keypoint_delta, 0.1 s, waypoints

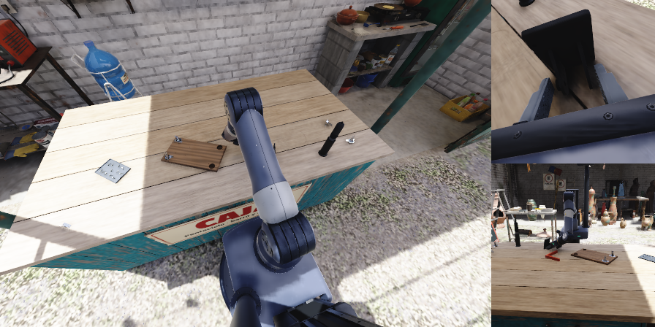R 114 686 531, 84 51 -18, -21 0 -98, 57. Base. Camera 1469, 0 82 57, 100 0 0

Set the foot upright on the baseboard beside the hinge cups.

R504504498500499501500499501 B500500500
